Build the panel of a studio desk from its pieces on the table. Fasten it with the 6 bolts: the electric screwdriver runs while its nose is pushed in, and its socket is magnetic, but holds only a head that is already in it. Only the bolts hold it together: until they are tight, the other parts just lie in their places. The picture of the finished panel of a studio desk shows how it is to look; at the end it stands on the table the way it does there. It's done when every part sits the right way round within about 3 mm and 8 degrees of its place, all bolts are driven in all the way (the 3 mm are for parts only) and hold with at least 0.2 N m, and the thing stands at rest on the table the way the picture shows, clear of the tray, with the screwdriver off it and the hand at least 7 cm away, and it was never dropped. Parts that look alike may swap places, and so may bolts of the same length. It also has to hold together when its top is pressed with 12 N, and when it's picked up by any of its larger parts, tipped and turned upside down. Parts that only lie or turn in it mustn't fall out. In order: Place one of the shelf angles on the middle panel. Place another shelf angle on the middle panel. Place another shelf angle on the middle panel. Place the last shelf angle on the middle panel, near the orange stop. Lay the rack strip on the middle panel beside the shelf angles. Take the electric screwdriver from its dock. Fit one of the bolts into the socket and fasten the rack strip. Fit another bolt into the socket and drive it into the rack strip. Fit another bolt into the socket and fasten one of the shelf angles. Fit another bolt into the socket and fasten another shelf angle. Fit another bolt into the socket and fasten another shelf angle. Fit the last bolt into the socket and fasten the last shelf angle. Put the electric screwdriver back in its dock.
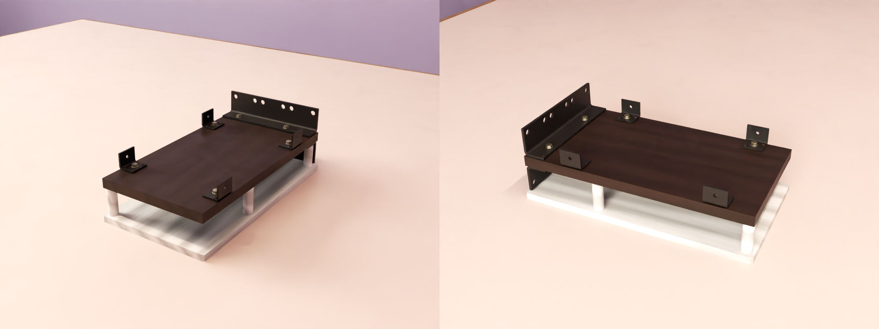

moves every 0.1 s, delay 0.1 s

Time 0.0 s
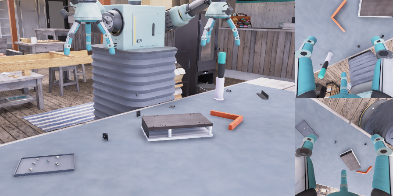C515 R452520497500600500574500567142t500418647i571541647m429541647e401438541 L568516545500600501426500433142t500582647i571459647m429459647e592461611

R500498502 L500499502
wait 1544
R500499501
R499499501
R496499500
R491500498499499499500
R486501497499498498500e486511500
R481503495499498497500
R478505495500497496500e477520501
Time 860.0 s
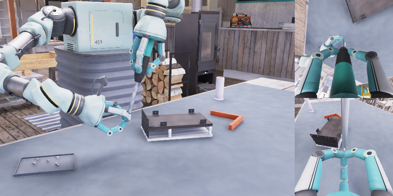C515 R485570459584541535514546412000t500493633i507504633m493504633e379533479 L496530463477597491594525525027t500520646i519488647m481488647e521485538

Rt500502499
hold
hold
hold
hold
hold
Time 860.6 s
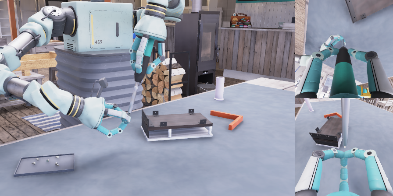C515 R485570459584541535514546412000t500493633i507504633m493504633e379534479 L496530463477597491594525525027t500520646i519488647m481488647e521485538

hold
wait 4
R500499502
hold
hold
hold
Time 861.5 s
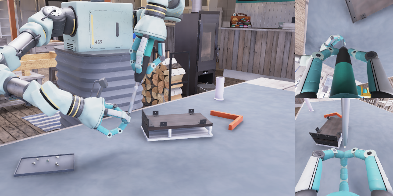C515 R485571459584541535514546412000t500493633i507504633m493504633e379534479 L496530463477597491594525525027t500520646i519488647m481488647e521485538

hold
hold
hold
hold
hold
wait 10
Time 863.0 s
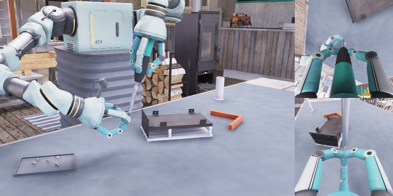C515 R485571459584541535514546412000t500493633i507504633m493504633e379534479 L496530463477597491594525525027t500520646i519488647m481488647e521485538

hold
hold
hold
hold
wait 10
Li465517476
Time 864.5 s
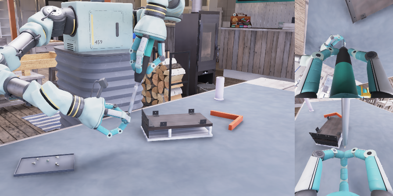C515 R485571459584541535514546412000t500493633i507504633m493504633e379534479 L496530463477597491594525525027t500520646i519488647m481488647e521485538

hold
hold
Lt500479489i465516476
hold
hold
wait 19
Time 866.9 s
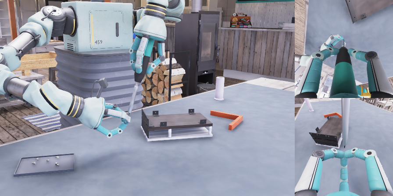C515 R485571459584541535514546412000t500493633i507504633m493504633e379534479 L496530463477597491594525525027t500520646i519488647m481488647e521485538

hold
hold
hold
hold
hold
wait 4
